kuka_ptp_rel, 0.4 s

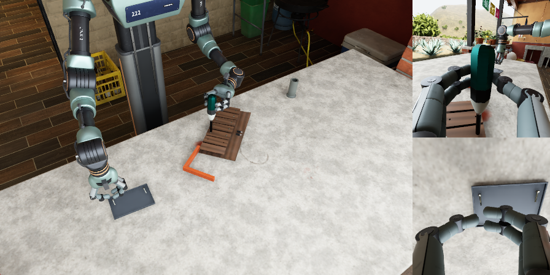R joints 29 22 57 21 -89 -95, 547 -424 54, -1 3 -100, 12 99 3, 6, tips 0 -12 130, 12 11 131, -12 11 131. L joints -14 5 92 106 -62 -16, 438 66 168, 50 -87 5, -87 -50 1, 27, tips 0 23 145, 12 -21 147, -12 -21 146. Torso joints 781. Base. Camera 1252 -496 964, -59 39 -70, 55 84 0

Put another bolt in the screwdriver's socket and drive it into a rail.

L: PTP_REL {A1 0.03, A2 -0.03, A3 -0.20, A4 0.05, A5 -0.05, A6 -0.18}
L: GRIP(12.0)
